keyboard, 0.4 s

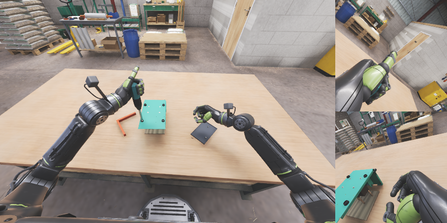R 134 467 395, -83 55 2, 2 1 100, 4, tips 18 33 106, 18 61 108, 6 44 73, -10 40 65, -21 39 59. L -72 273 403, 96 6 27, 27 0 -96, 0, tips 65 -96 79, 22 -35 69, 5 -33 71, -11 -32 71, -29 -47 78. Base. Head 2 47. Camera 1369, 0 73 68, 100 0 0

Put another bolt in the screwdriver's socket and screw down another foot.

R> d22 f12 w4 k2 e11 l11 ring 0 0 1 L> d1 r22
